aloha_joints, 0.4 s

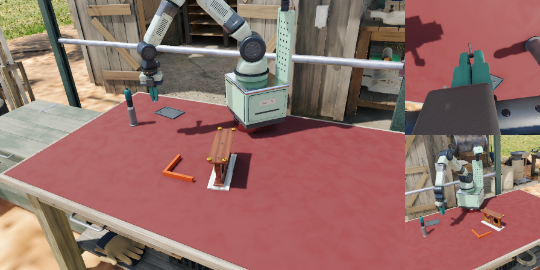R joints 18 37 14 109 -19 38 -62, 454 -102 191, -2 -5 -100, 94 -34 0, 6. Camera 602 1271 760, -22 -84 -50, -95 29 -7
[0.322, 0.637, 0.248, 1.895, -0.326, 0.665, -1.089, 0.06]

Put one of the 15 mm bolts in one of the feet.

[0.037, 0.656, 0.159, 1.841, -0.194, 0.698, -0.565, 0.00]
